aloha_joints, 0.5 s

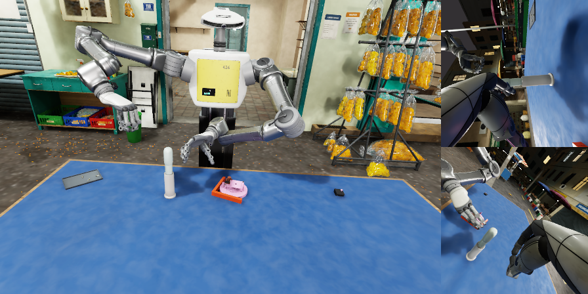R joints 88 89 -89 116 129 -36 -45, 591 -295 289, 14 13 -98, 35 92 18, 0, tips 18 41 121, 20 59 122, 7 47 78, -11 43 70. L joints 65 26 -111 121 -29 -90 52, 506 -57 138, 87 15 -48, -30 92 -25, 104, tips 9 10 133, 24 -107 136, 6 -113 135, -11 -113 131. Torso joints 719. Base. Camera 1391 39 628, -90 -1 -43, -3 100 5
[1.139, 0.455, -1.940, 2.113, -0.505, -1.564, 0.916, 1.00, 0.009, 0.010, 0.133, 0.024, -0.107, 0.136, 0.006, -0.113, 0.135, -0.011, -0.113, 0.131, 1.539, 1.557, -1.557, 2.019, 2.255, -0.623, -0.778, 0.00, 0.018, 0.041, 0.121, 0.020, 0.059, 0.122, 0.007, 0.047, 0.078, -0.011, 0.043, 0.070, 0.719, 0.000, 0.000, 0.000]

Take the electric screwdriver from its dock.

[1.269, 0.410, -2.063, 2.034, -0.615, -1.426, 0.803, 1.00, 0.009, 0.010, 0.133, 0.025, -0.112, 0.134, 0.007, -0.113, 0.135, -0.012, -0.112, 0.131, 1.424, 1.576, -1.482, 1.748, 2.429, -1.003, -1.060, 0.00, 0.017, 0.040, 0.122, 0.019, 0.062, 0.123, 0.007, 0.046, 0.080, -0.011, 0.044, 0.072, 0.720, 0.000, 0.000, 0.000]
